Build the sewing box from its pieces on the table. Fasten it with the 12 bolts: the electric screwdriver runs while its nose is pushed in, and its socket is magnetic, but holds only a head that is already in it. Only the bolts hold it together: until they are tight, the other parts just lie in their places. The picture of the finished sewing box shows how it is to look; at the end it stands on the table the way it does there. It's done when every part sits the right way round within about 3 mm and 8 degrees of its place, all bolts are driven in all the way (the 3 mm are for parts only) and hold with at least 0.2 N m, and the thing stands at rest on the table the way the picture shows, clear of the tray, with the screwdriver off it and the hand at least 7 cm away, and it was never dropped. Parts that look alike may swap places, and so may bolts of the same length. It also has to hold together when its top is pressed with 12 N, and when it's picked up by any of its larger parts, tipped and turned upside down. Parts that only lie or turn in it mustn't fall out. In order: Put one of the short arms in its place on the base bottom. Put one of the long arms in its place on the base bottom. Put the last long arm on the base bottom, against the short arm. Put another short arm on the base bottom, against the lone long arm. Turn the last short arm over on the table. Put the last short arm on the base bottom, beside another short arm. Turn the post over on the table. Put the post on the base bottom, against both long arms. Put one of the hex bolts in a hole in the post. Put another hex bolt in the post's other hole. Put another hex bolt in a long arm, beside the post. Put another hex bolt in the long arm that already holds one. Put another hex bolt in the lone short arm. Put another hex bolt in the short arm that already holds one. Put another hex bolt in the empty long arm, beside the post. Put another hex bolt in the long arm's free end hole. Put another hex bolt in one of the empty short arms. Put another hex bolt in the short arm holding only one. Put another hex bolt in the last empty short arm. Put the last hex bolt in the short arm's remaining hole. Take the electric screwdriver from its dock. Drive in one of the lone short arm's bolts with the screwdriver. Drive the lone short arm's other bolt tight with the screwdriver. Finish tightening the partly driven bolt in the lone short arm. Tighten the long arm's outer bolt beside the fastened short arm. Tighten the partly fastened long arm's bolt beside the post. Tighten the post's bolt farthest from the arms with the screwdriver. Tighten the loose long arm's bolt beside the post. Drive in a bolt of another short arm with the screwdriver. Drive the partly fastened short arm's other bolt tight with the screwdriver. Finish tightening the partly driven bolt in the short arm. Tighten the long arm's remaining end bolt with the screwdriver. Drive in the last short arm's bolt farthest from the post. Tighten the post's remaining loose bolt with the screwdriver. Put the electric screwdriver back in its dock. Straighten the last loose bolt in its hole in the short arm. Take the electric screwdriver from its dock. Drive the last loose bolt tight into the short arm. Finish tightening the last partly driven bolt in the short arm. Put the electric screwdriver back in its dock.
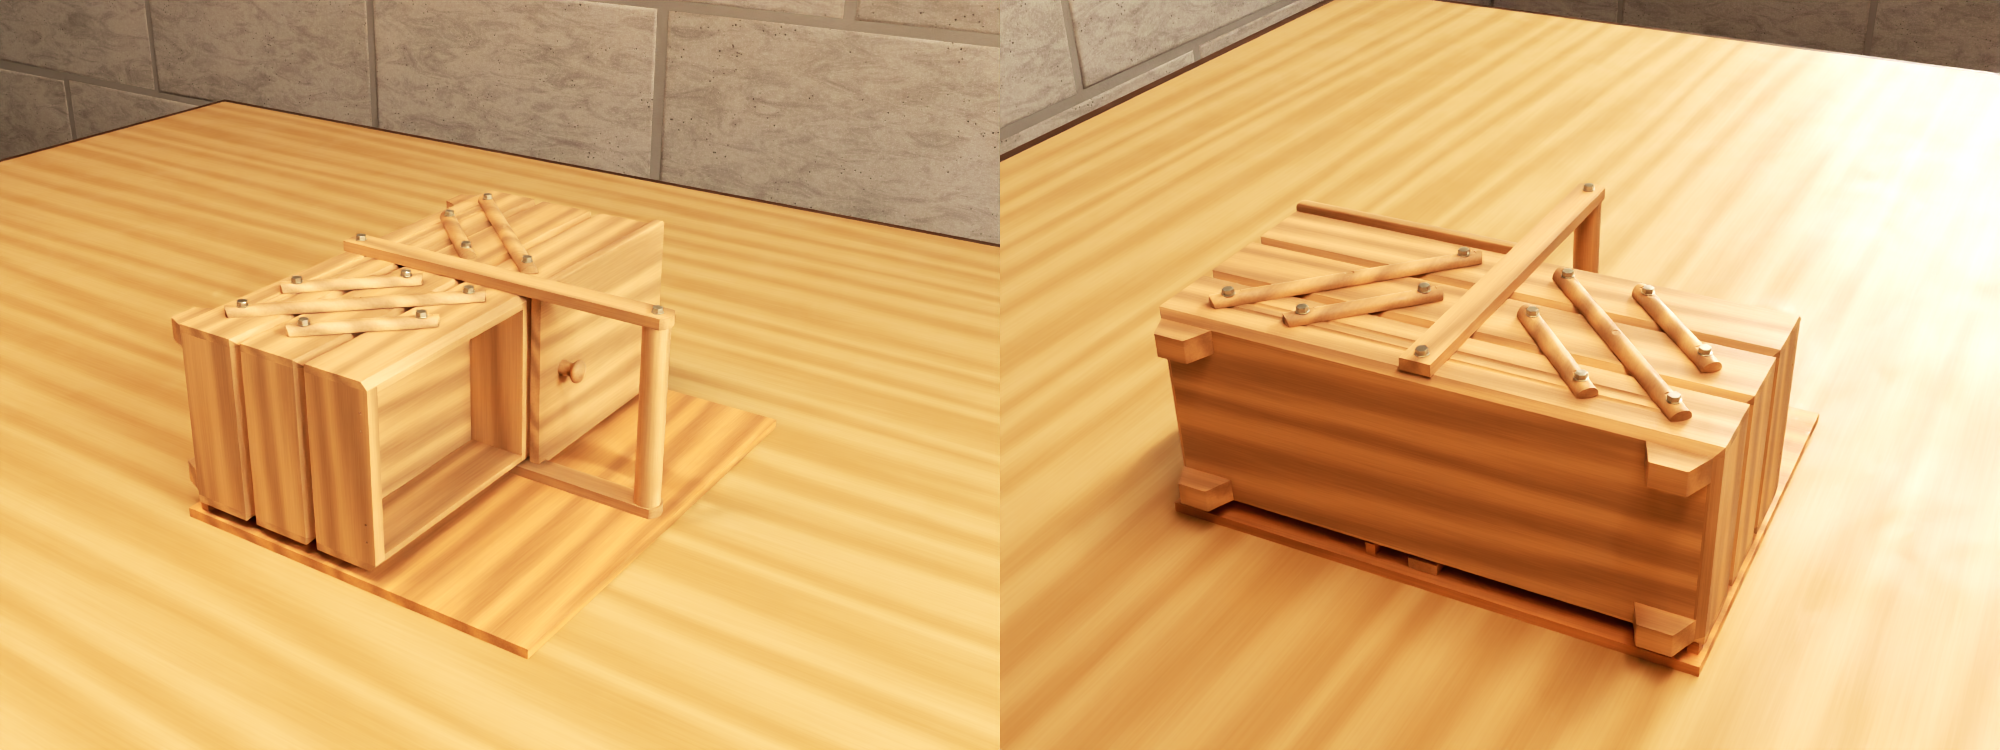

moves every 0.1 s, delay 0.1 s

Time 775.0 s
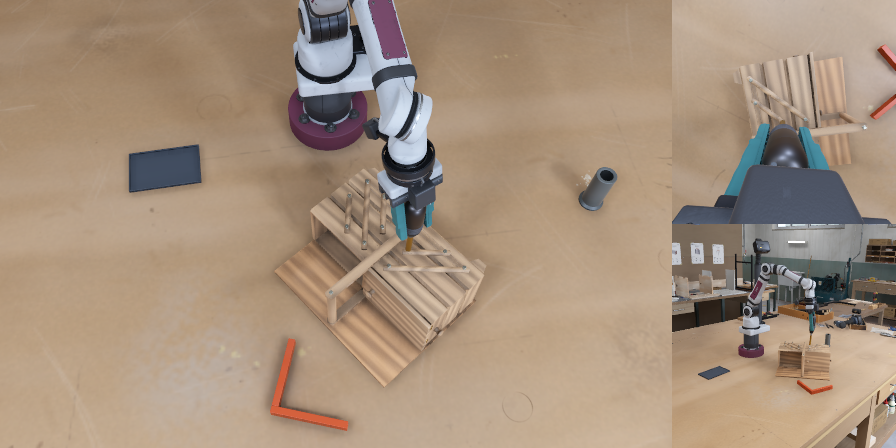C560 R531711369513599493412508453033

hold
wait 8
R500501500
R500503500
R500504501
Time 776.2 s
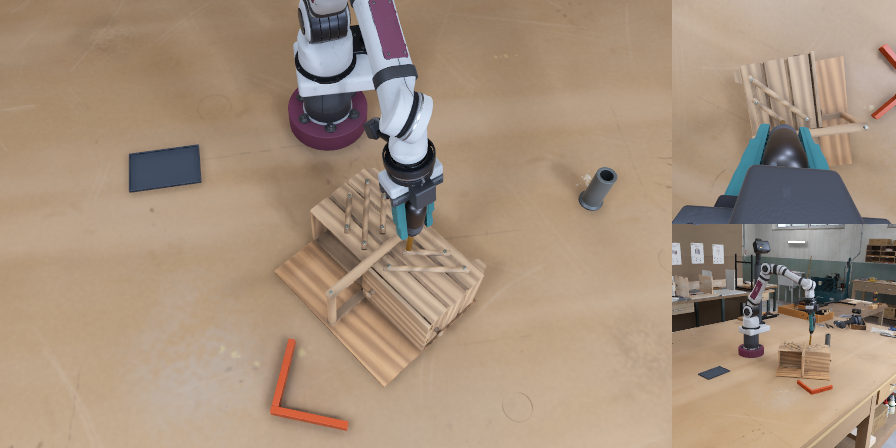C560 R532712369513599493412508453033

R500504501
R501505501
hold
hold
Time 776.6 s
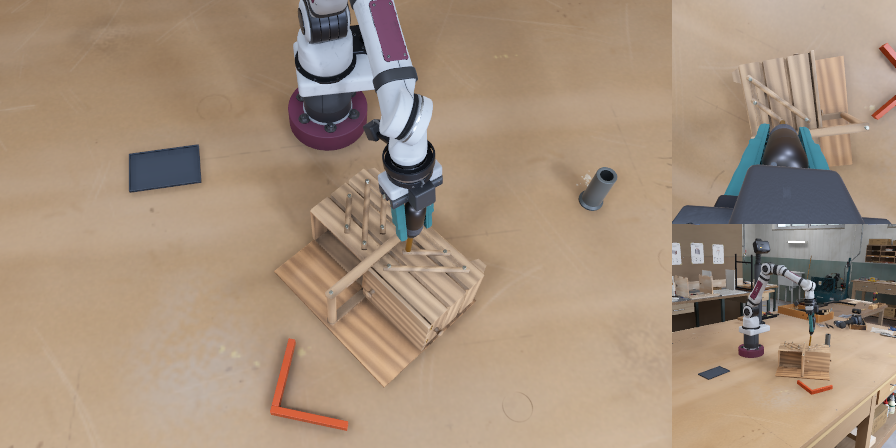C560 R532713369513599492412508453033

R500503500
hold
R500503501
R500504501
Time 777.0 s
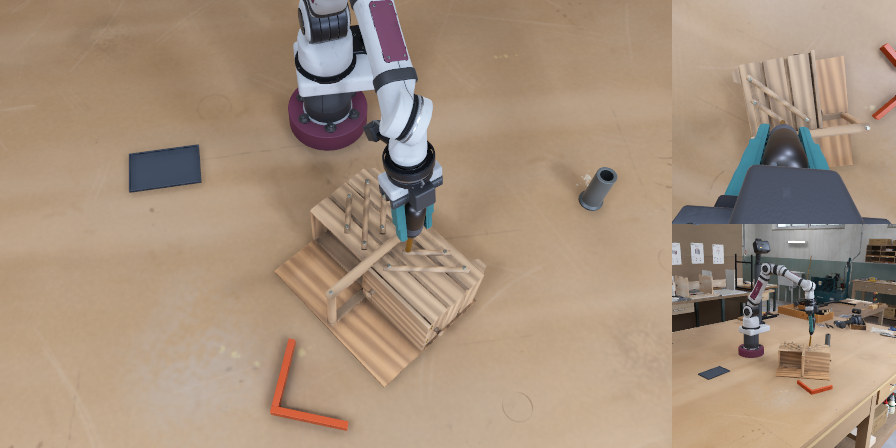C560 R532713369513599492412508453033

hold
hold
hold
R500504500
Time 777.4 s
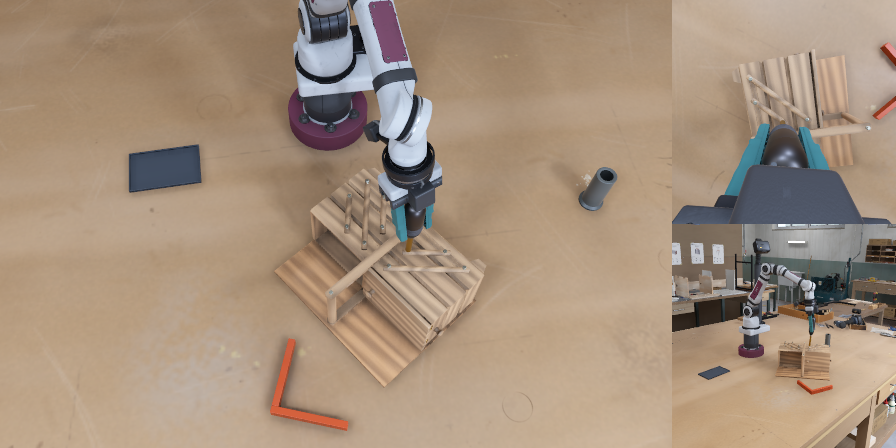C560 R532713369513599492412508453033

hold
hold
R500504501
hold
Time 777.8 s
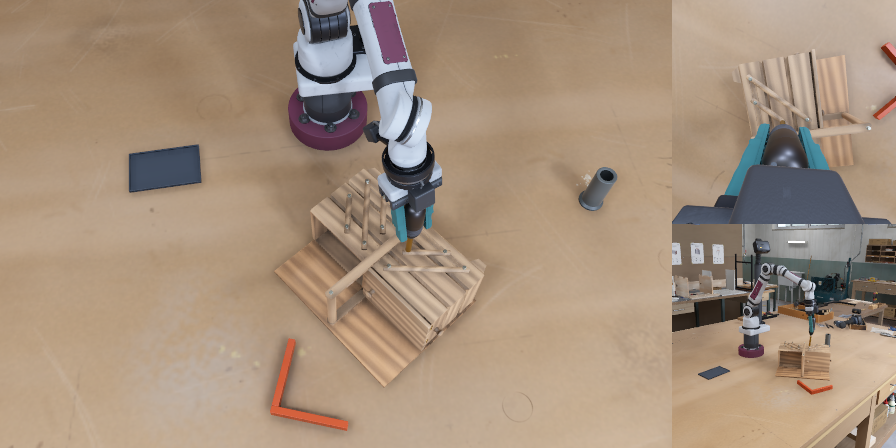C560 R532714369513599493412508453033

hold
hold
R501504500
hold
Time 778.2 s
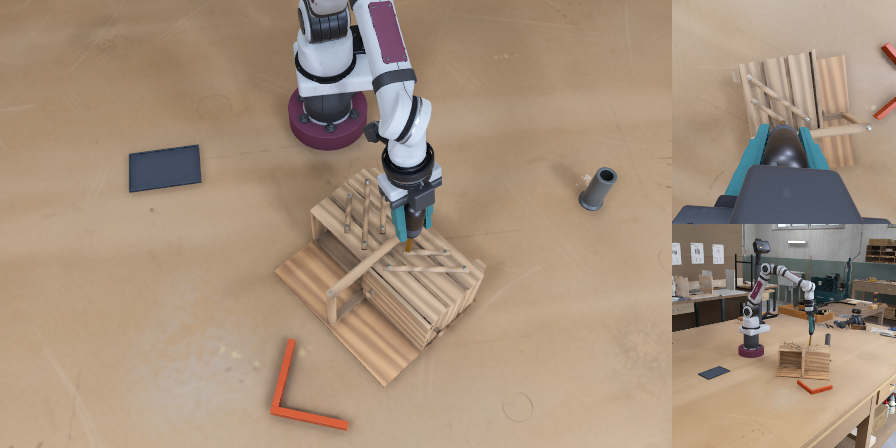C560 R532714369513599492412508453033

hold
hold
hold
hold
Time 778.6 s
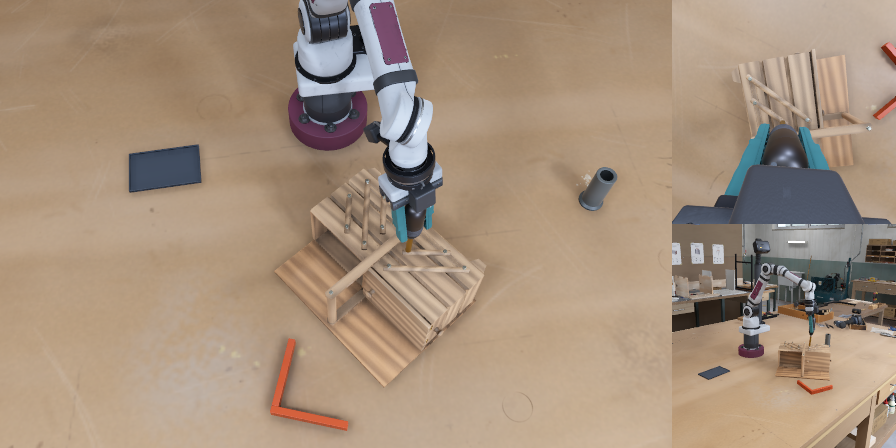C560 R532714369513599493412508453033

hold
hold
hold
hold
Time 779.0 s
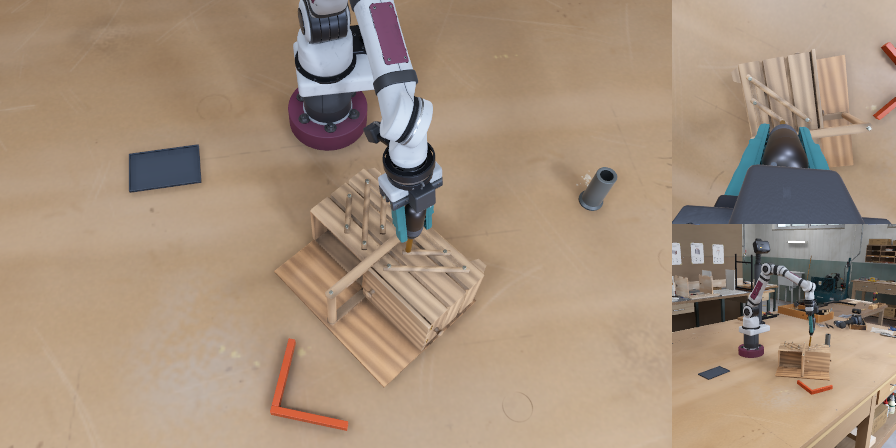C560 R532714369513599493412508453033

hold
hold
hold
hold
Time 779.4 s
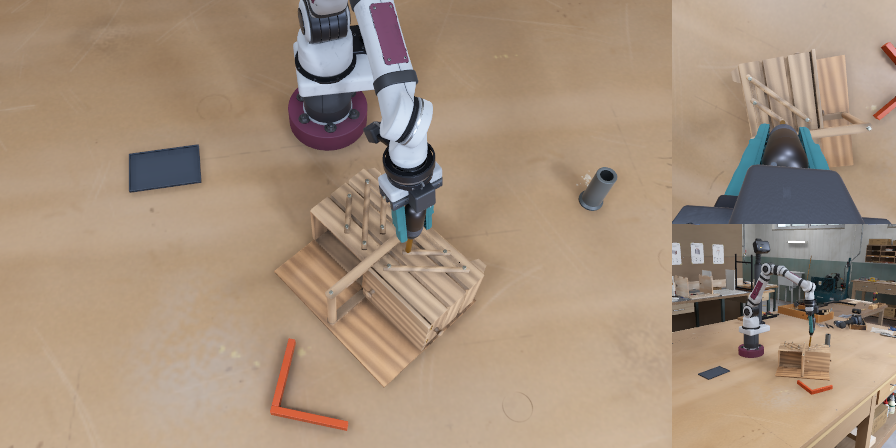C560 R532714369513599493412508453033

R500503501
R500504502498500500500
R501504503497500501500
R502503504496500502500
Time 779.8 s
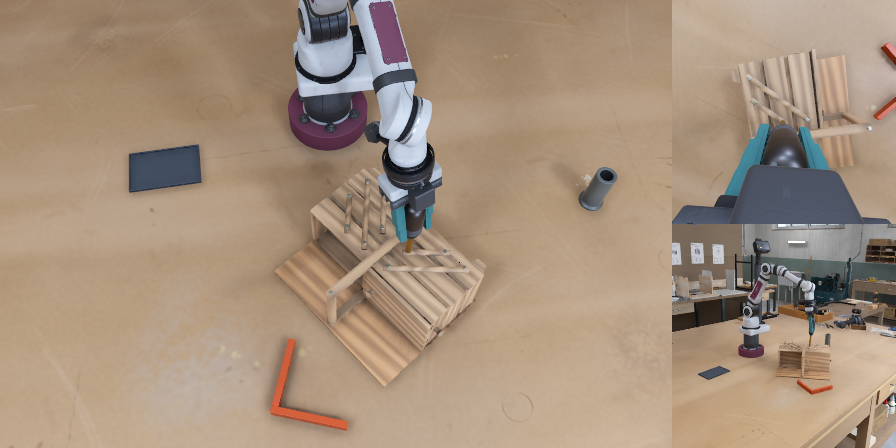C560 R532715370513599491412508453033

R502504504495500502500
R501504504495500501500
R501504504496500501500
R501505502497500501500
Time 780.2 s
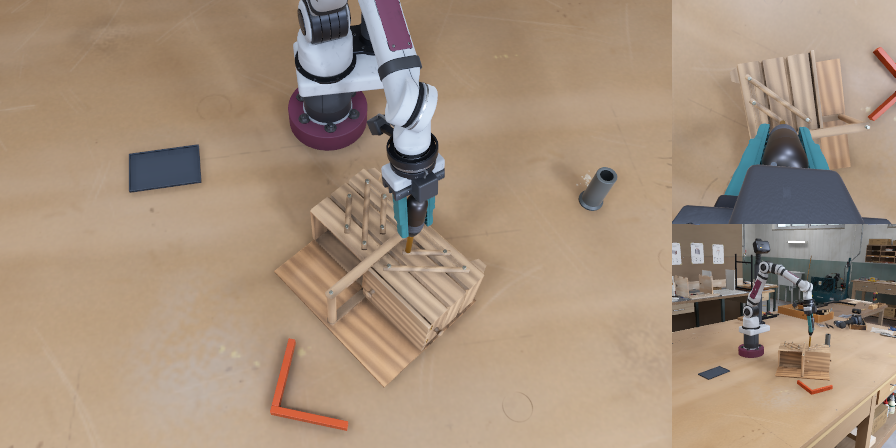C560 R532715371511598483412501453033

hold
R500506500
hold
hold
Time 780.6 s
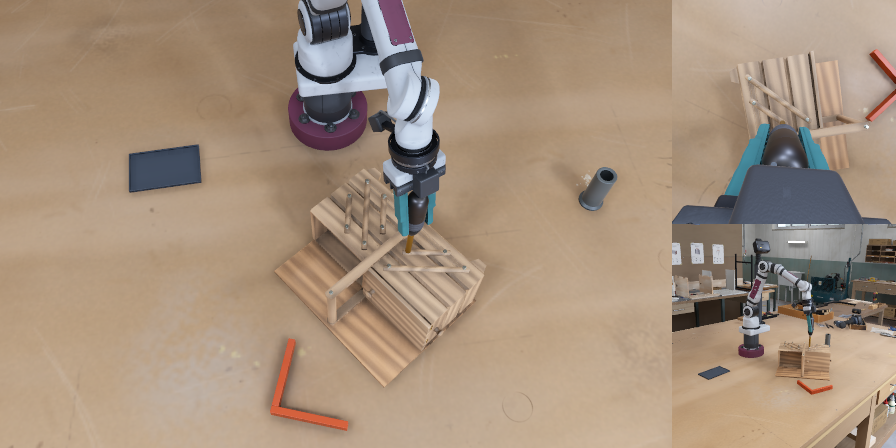C560 R532715372510598482412500453033

hold
hold
R500506500
hold
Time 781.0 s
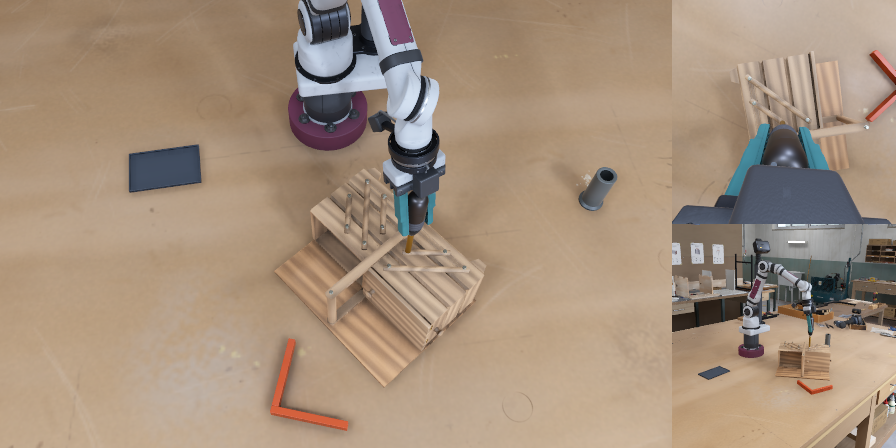C560 R532715372510598482412500453032

hold
hold
R500505500
hold
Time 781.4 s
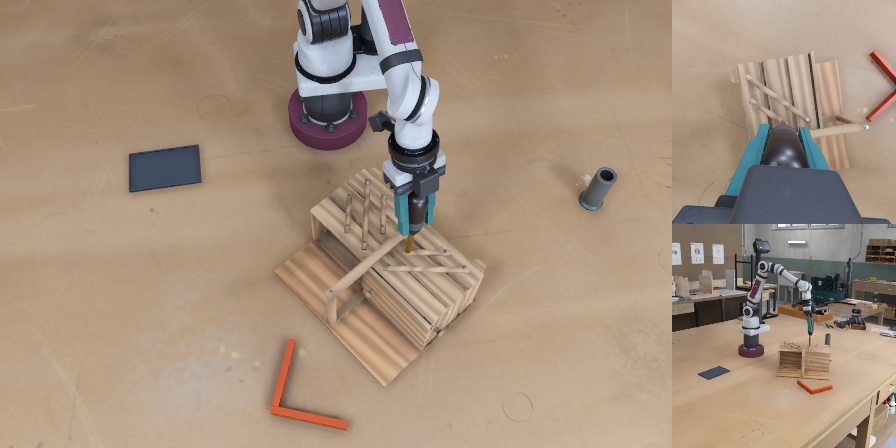C560 R532715372510598482412500453032

hold
hold
R500506500
hold
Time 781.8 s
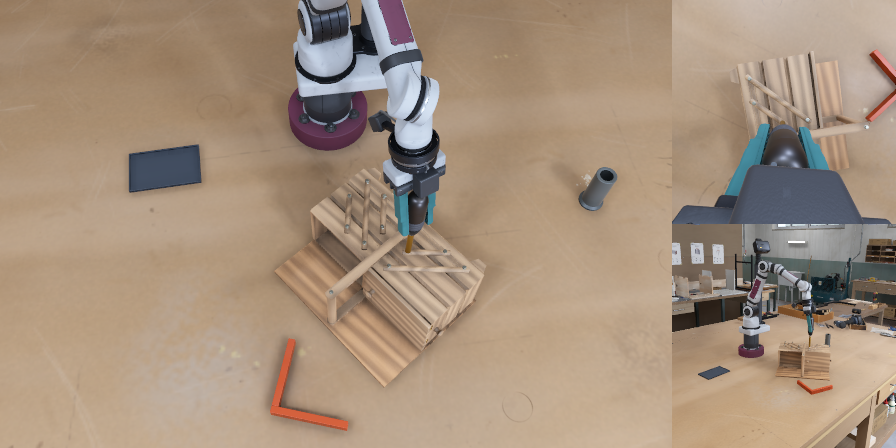C560 R532715372510598482412500453032

hold
R500505500
hold
hold
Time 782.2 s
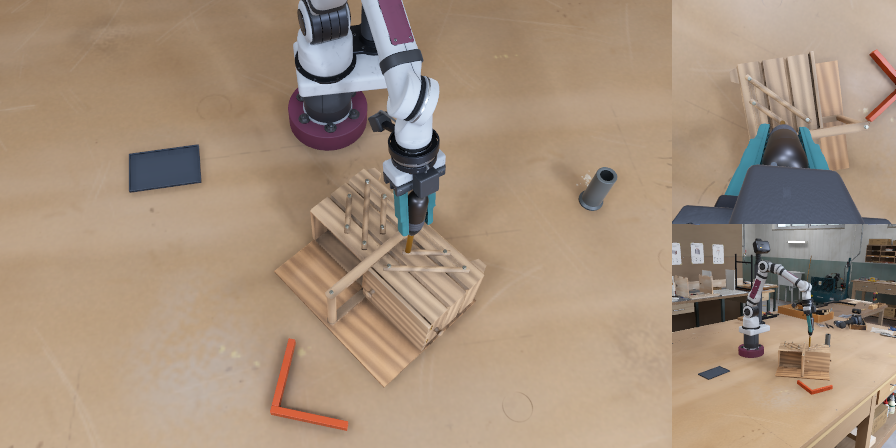C560 R532715372510598482412500453032

hold
hold
hold
hold
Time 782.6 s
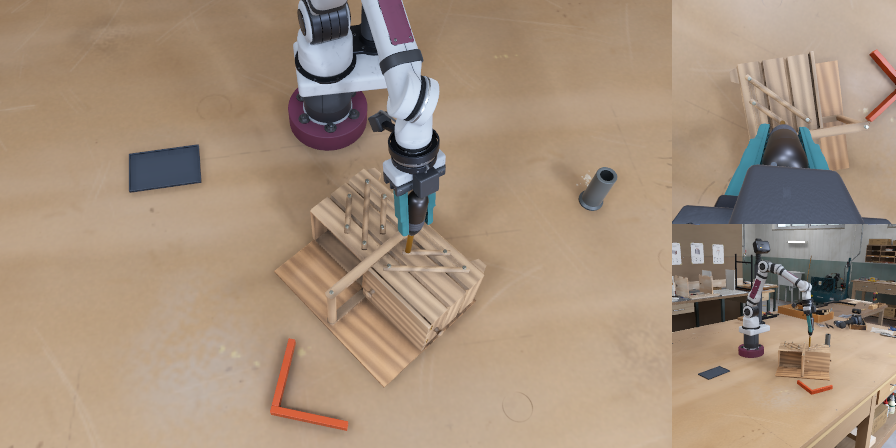C560 R532715372510598482412500453032

hold
hold
hold
hold
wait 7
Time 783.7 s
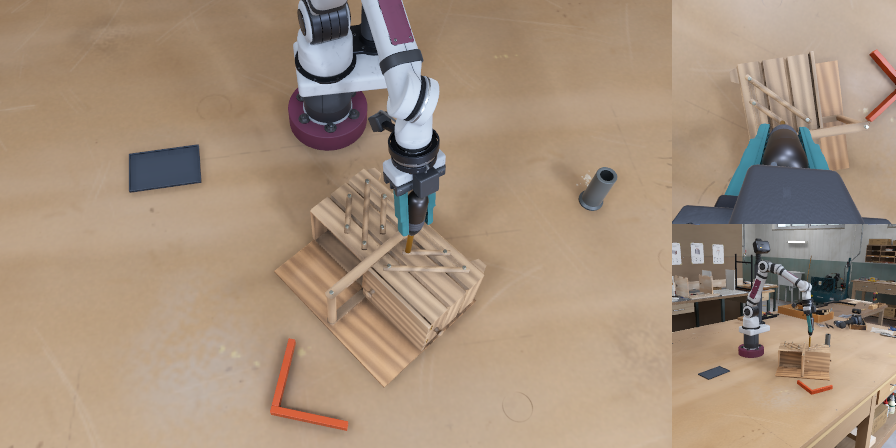C560 R532715372510598482412500453032

hold
hold
hold
hold
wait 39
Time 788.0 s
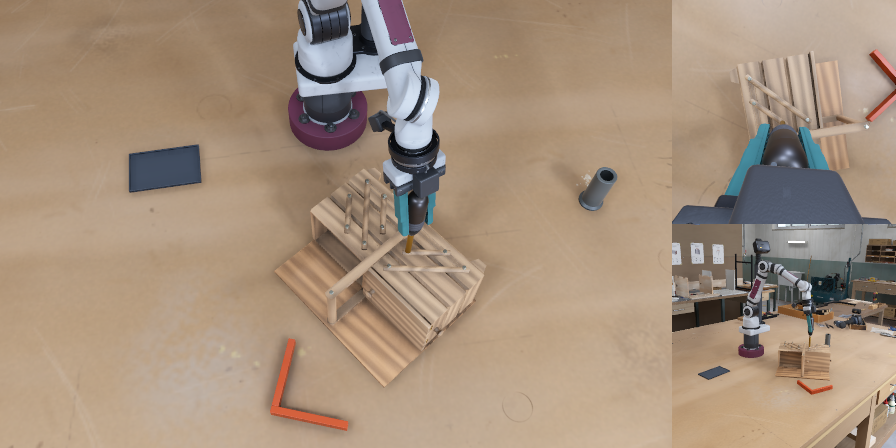C560 R532715372510598482412500453032

hold
hold
hold
hold
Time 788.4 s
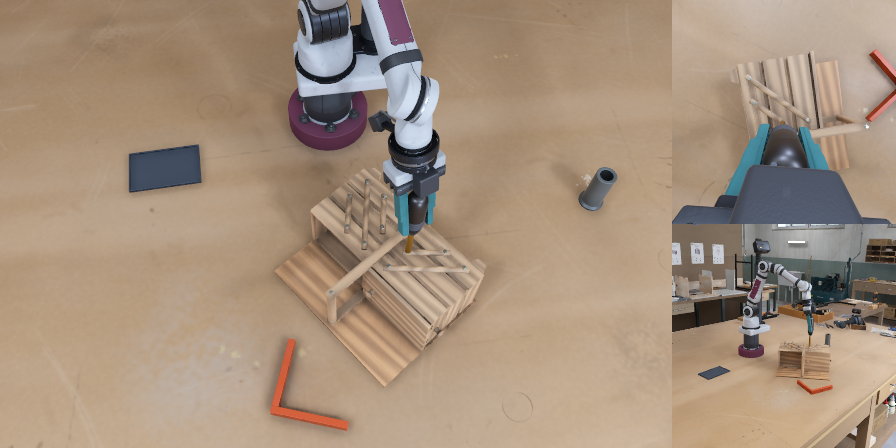C560 R532715372510598482412500453032

hold
hold
hold
hold
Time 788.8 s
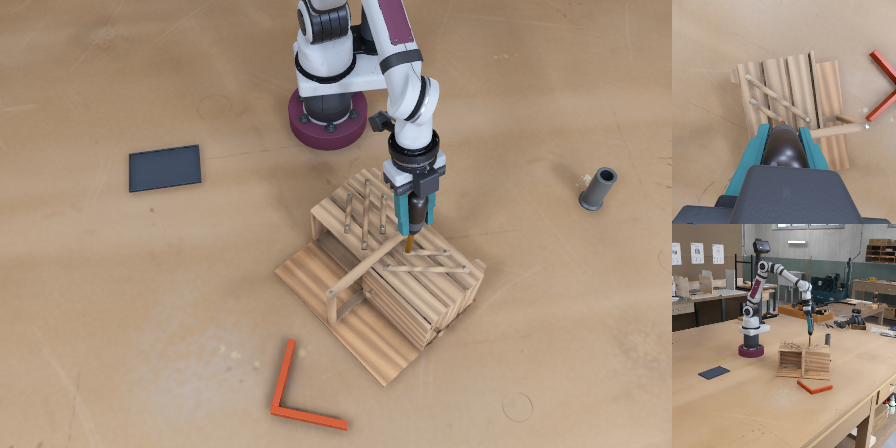C560 R532715372510598482412500453032

hold
hold
hold
hold
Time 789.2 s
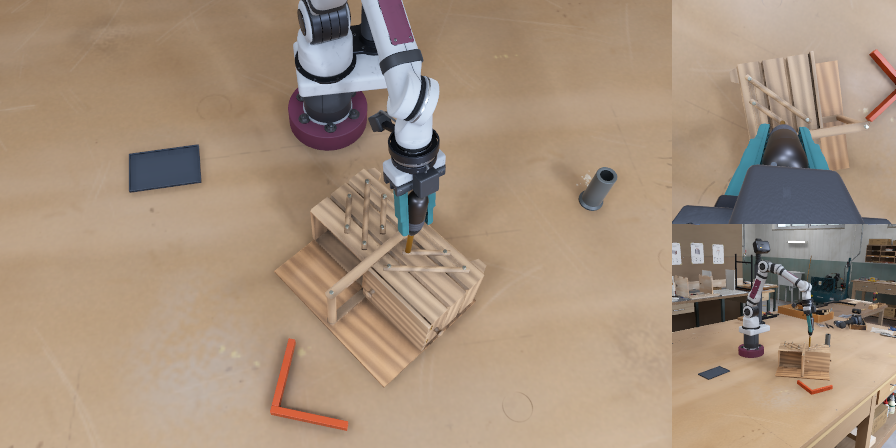C560 R532715372510598482412500453032

hold
hold
hold
hold
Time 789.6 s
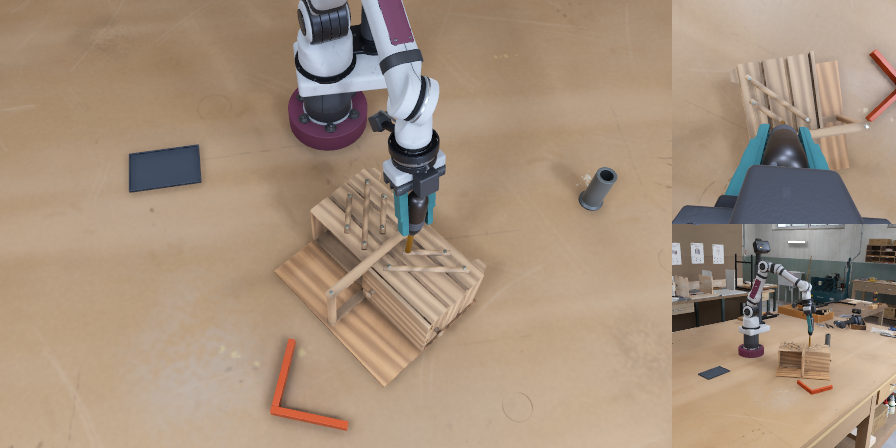C560 R532715372510598482412500453032

hold
hold
hold
hold
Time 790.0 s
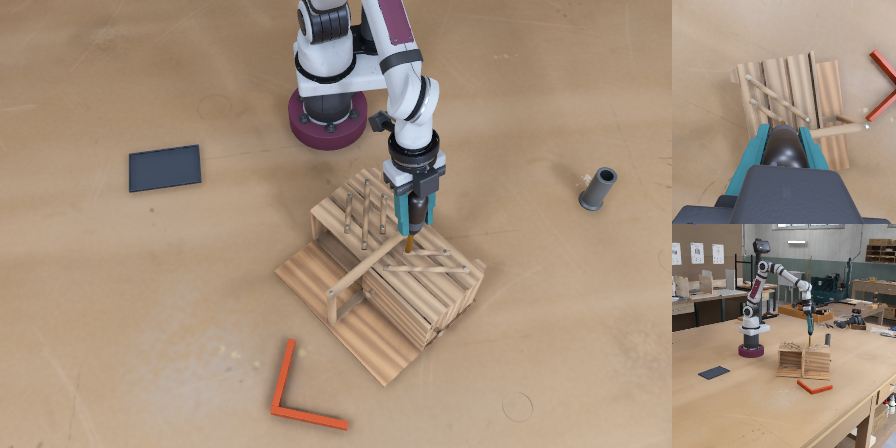C560 R532715372510598482412500453032

hold
hold
hold
hold
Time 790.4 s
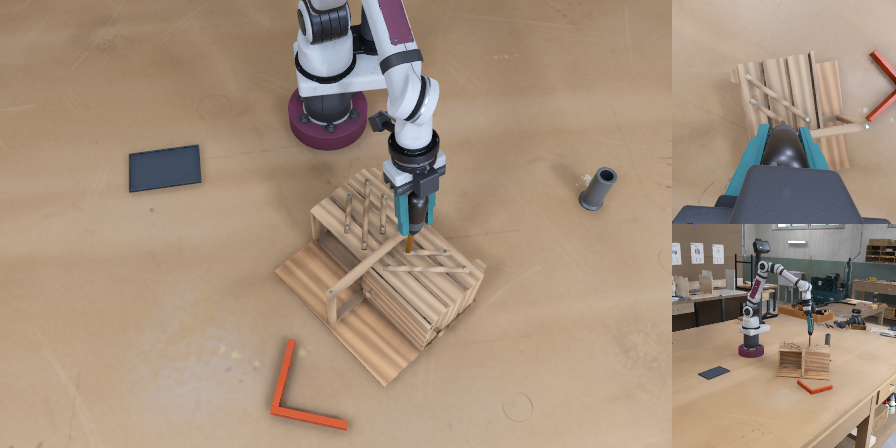C560 R532715372510598482412500453032

hold
hold
hold
R500497500
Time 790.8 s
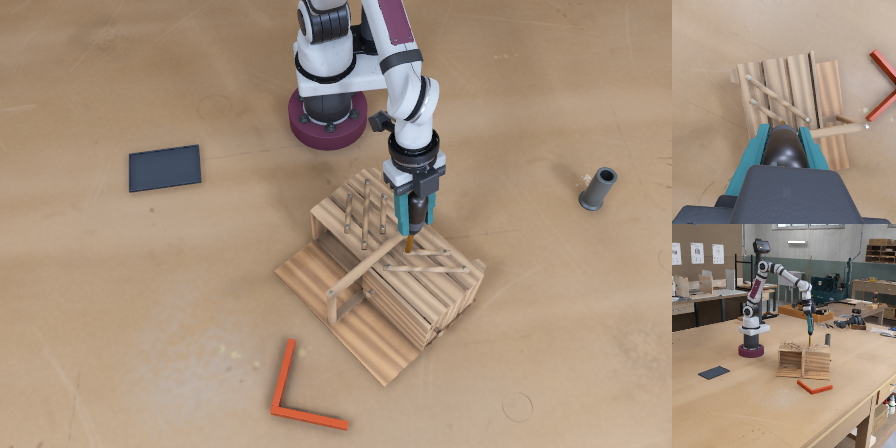C560 R532715372510598482412500453032

R500481500
R505477500
R515486499
R526497499
